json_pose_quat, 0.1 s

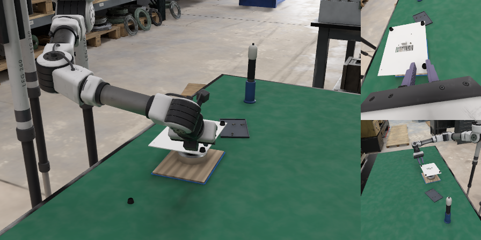R 742 -145 132, -18 74 -65, 97 23 0, 26. Base. Camera 1208 -1126 670, -43 81 -40, 88 47 -1
{"arm": {"position": [0.742, -0.145, 0.132], "rotation": [0.330, -0.561, -0.713, -0.261], "gripper": 0.026}, "base": [0.000, 0.000, 0.000]}

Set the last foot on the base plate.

{"arm": {"position": [0.724, -0.170, 0.142], "rotation": [0.267, -0.621, -0.700, -0.232]}}
